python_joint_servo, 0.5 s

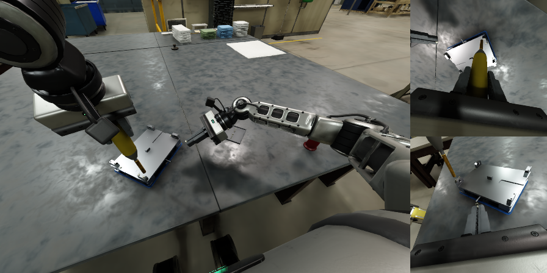R joints 50 49 -65 94 -58 53 -72, 443 -77 83, -1 88 -47, 100 1 -1, 2. L joints 129 31 -109 123 102 -75 98, 376 86 241, 29 2 -96, -18 98 -3, 34. Torso joints 348. Base. Head -18 47. Camera 116 -25 461, 65 -21 -73, -31 -95 0
right.servo_j([0.876, 0.850, -1.133, 1.647, -1.016, 0.920, -1.258])
right.gripper.move(0.002)
left.servo_j([2.247, 0.534, -1.899, 2.140, 1.783, -1.317, 1.704])
left.gripper.move(0.034)
torso.move(0.348)
base.move(0.000, 0.000, 0.000)
head.move(-0.317, 0.818)

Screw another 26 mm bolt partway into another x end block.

right.servo_j([0.873, 0.849, -1.134, 1.644, -1.017, 0.919, -1.262])
right.gripper.move(0.000)
left.servo_j([2.155, 0.557, -1.832, 1.982, 1.796, -1.149, 1.626])
left.gripper.move(0.000)
torso.move(0.349)
head.move(-0.316, 0.818)
